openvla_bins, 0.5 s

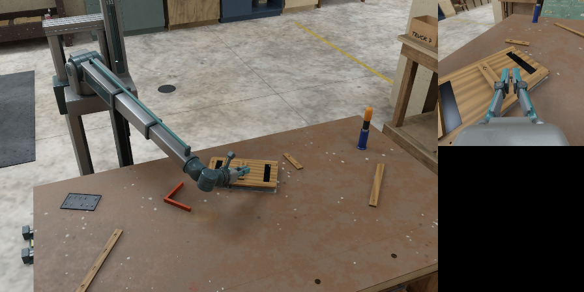R 113 102 1819, 69 -14 71, 70 38 -61, 6. Base. Camera 1209, -2 -83 -56

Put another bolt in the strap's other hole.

174 138 140 148 141 127 0 128 128 128
